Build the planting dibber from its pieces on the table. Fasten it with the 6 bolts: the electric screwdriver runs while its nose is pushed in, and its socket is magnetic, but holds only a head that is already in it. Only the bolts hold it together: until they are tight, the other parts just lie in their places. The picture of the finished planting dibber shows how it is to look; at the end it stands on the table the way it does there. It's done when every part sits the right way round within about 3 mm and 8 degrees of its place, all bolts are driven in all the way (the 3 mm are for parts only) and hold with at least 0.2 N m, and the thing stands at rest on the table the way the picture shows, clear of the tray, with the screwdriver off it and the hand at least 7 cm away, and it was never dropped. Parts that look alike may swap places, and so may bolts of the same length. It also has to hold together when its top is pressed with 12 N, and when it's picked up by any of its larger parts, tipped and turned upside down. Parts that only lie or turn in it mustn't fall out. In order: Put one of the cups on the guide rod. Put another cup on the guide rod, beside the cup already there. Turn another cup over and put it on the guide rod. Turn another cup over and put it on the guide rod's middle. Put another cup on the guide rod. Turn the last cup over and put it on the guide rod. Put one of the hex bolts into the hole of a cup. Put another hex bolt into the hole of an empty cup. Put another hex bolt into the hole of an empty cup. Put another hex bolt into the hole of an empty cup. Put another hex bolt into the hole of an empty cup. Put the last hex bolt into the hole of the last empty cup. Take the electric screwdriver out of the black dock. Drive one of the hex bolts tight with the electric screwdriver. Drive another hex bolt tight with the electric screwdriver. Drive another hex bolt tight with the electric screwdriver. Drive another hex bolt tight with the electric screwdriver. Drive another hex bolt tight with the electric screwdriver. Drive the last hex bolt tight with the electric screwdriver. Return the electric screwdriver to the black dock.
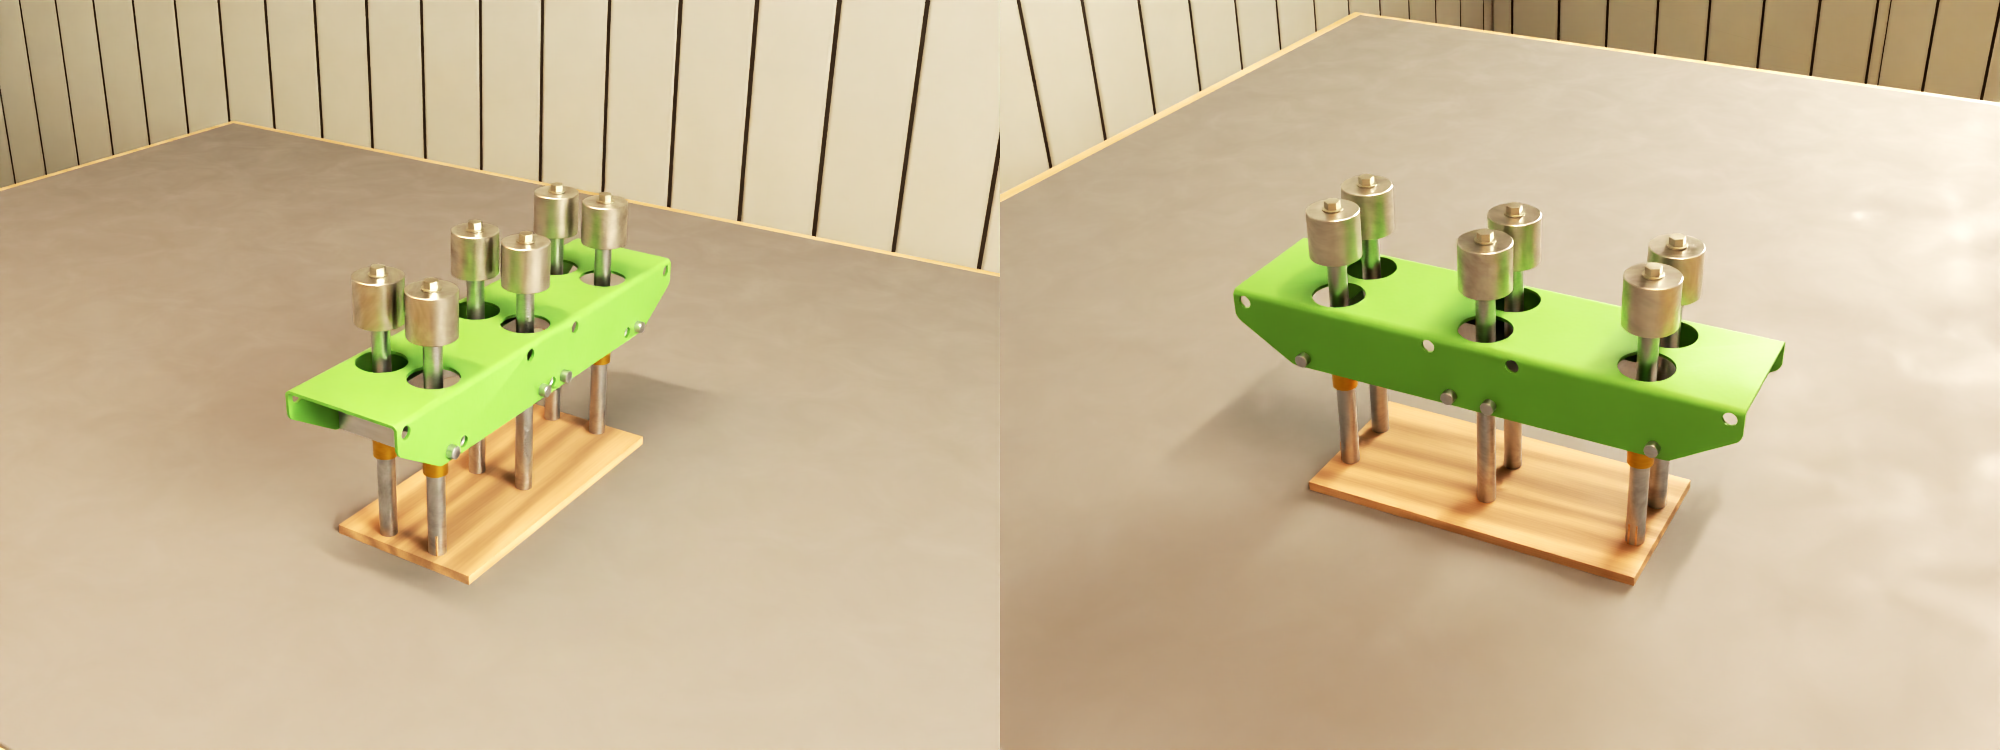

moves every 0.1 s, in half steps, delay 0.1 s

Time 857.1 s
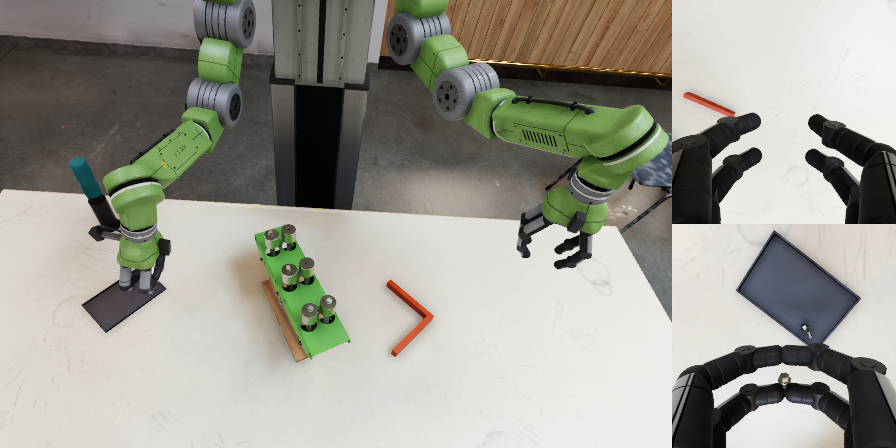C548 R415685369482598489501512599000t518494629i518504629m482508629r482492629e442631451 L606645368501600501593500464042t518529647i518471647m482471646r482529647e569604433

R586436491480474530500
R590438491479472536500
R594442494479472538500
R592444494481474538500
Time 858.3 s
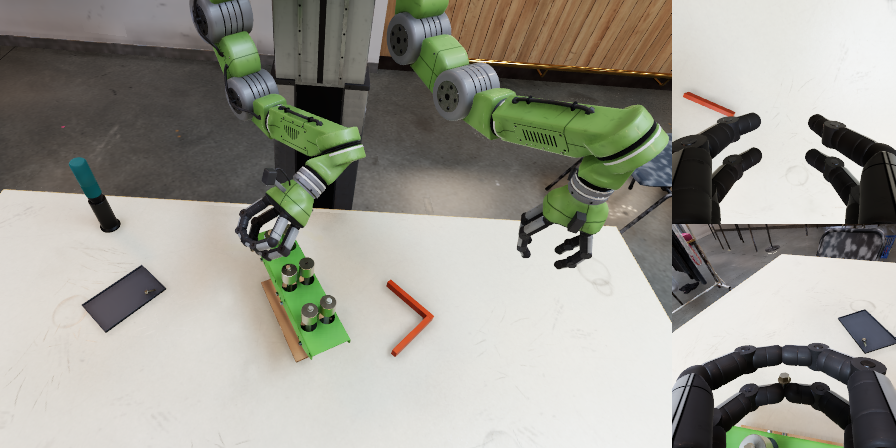C548 R472650366436546439438516577000t518494629i518504629m482508629r482493629e461630460 L606645368501600500593500464042t518529647i518471647m482471646r482529647e569604433

R583502509491490539500
R567518508494494529500
R549532508495496516500
R529534506499498508500
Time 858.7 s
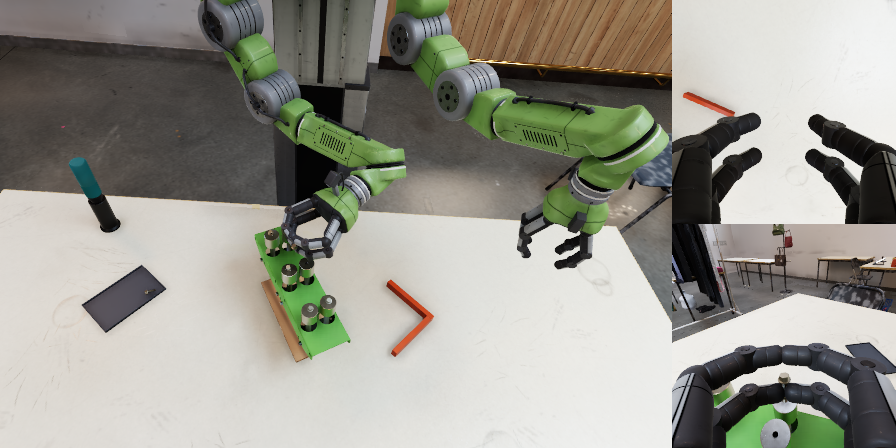C548 R490650367431523432430502572000t518494629i518504629m482508629r482492629e472628456 L606645368501600500593500464042t518529647i518471647m482471646r482529647e569604433

R508532505
R498520504
hold
R498500502
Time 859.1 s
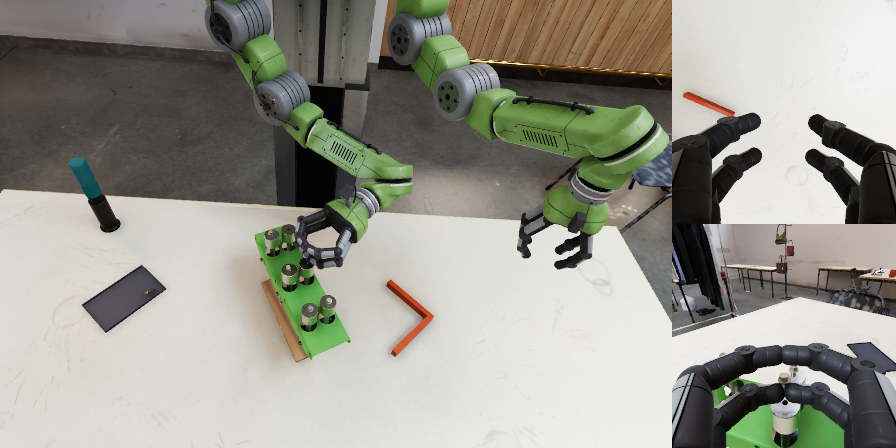C548 R494657368430519431430499571000t518494629i518504629m482508629r482492629e476627454 L606645368501600500593500464042t518529647i518471647m482471646r482529647e569604433

hold
hold
hold
hold
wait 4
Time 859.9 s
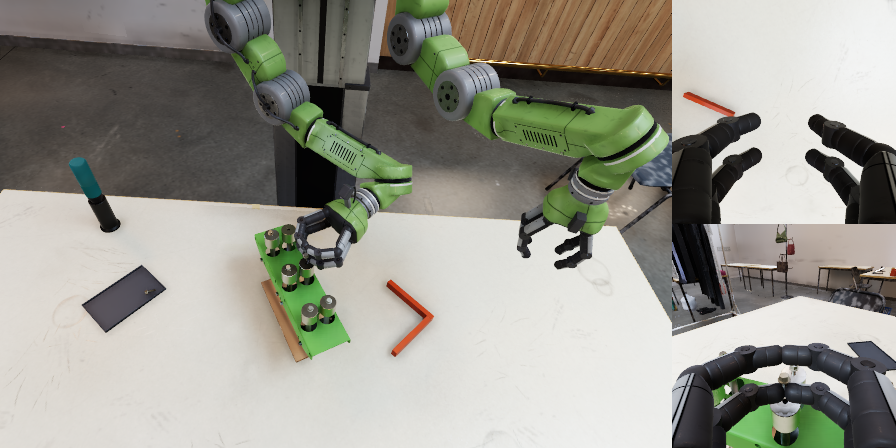C548 R494657368430520431430499571000t518494629i518504629m482508629r482492629e476627454 L606645368501600500593500464042t518529647i518471647m482471646r482529647e569604433

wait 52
R498500502
R496504502
R496506500
R496506500
R498506502
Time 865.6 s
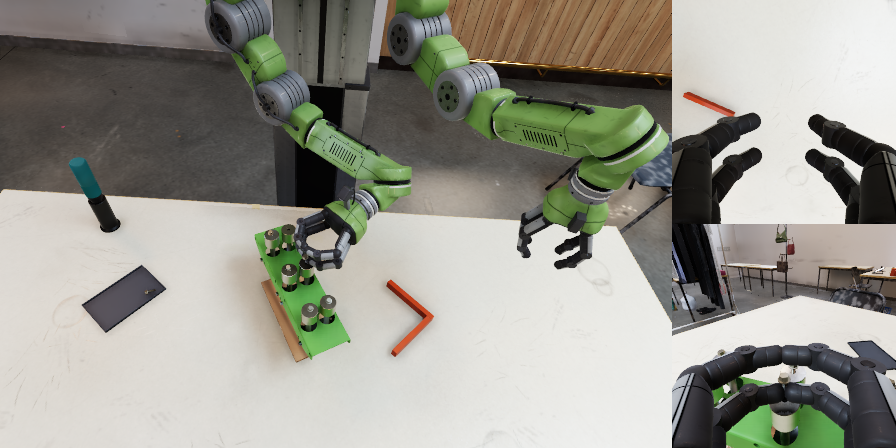C548 R494658368430520431430499571000t518494629i518504629m482508629r482492629e476627454 L606645368501600500593500464042t518529647i518471647m482471646r482529647e569604433

R498504502
R498502502
R498502502
R498502502
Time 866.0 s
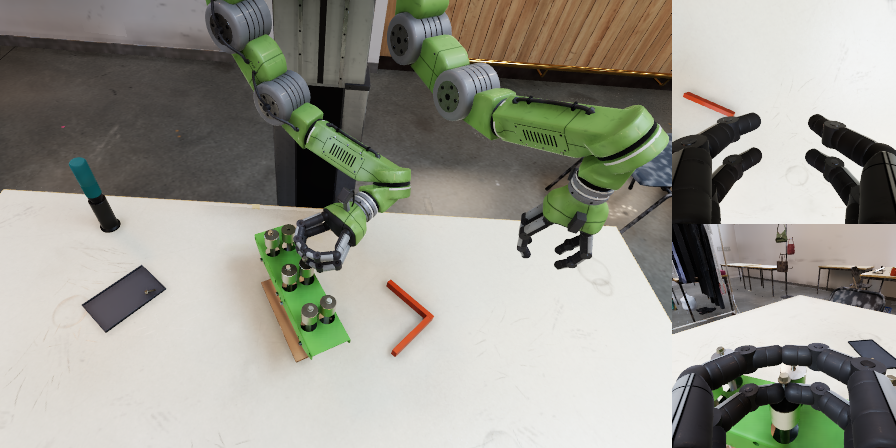C548 R494659368430520431430499571000t518494629i518504629m482508629r482492629e477627454 L606645368501600500593500464042t518529647i518471647m482471646r482529647e569604433

R500502502
hold
R500500504
hold
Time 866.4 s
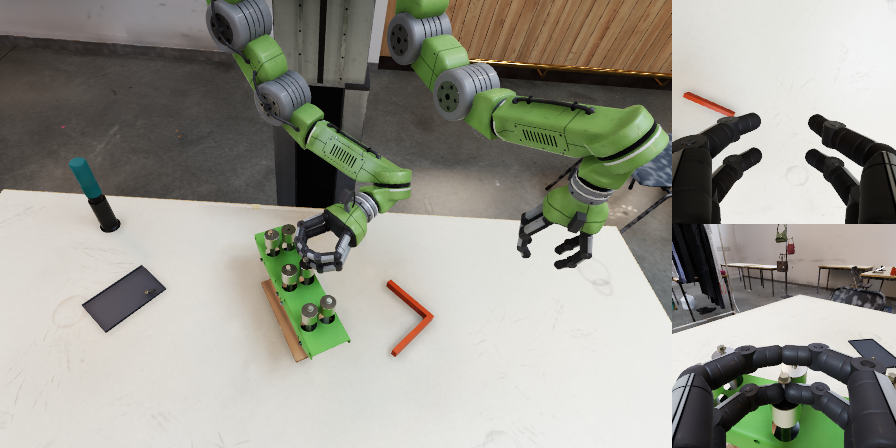C548 R494660368430520431430499571000t518494629i518504629m482508629r482493629e477627454 L606645368501600500593500464042t518529647i518471647m482471646r482529647e569604433

R496500504
hold
R496500502
hold
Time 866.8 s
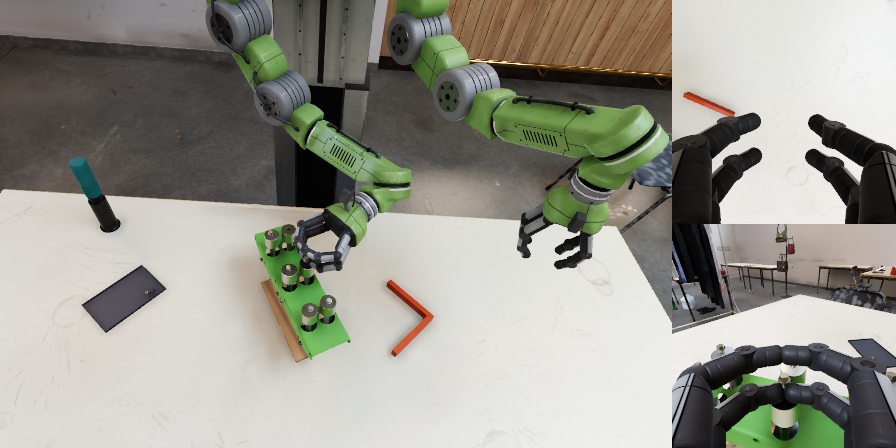C548 R494660368430520431430499571000t518494629i518504629m482508629r482492629e477627454 L606645368501600500593500464042t518529647i518471647m482471646r482529647e569604433

hold
R498500502
R500500502
hold
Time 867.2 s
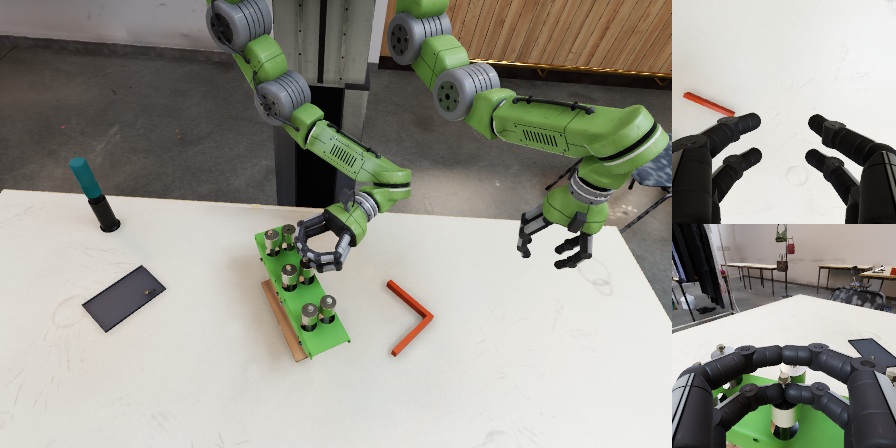C548 R494660368430520431430499571000t518494629i518504629m482508629r482492629e477627454 L606645368501600500593500464042t518529647i518471647m482471646r482529647e569604433

hold
hold
hold
hold
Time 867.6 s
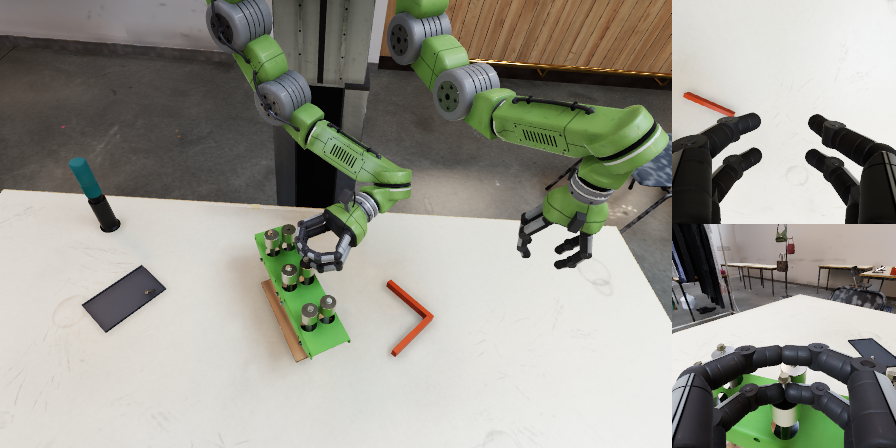C548 R494660368430520431430499571000t518494629i518504629m482508629r482493629e477627454 L606645368501600500593500464042t518529647i518471647m482471646r482529647e569604433

hold
hold
hold
hold
